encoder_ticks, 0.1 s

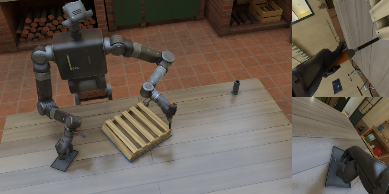R joints 18 10 -36 100 -22 -101 76, 446 -160 20, 4 -4 -100, 67 -74 5, 2, tips 17 34 106, 18 59 108, 7 44 74, -10 40 66, -21 39 60. L joints -1 64 -15 124 -13 -81 4, 405 512 204, 12 94 -32, -98 15 8, 0, tips 66 -96 79, 21 -30 71, 6 -28 60, -11 -27 53, -28 -37 67. Torso joints 325. Base. Camera 1530 158 1415, -72 11 -68, 18 98 -4
2250,2159,1641,3182,1795,903,2914,2,17,34,106,18,59,108,7,44,74,-10,40,66,-21,39,60,2032,2775,1877,3461,1901,1122,2089,0,66,-96,79,21,-30,71,6,-28,60,-11,-27,53,-28,-37,67,325,0,0,2048

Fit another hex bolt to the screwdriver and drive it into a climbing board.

2250,2159,1641,3182,1795,904,2914,3,18,35,106,18,59,108,7,44,74,-10,40,66,-21,39,60,2017,2783,1887,3466,1904,1125,2100,0,64,-95,80,22,-29,67,6,-31,59,-11,-28,51,-28,-38,66,325,0,0,2048
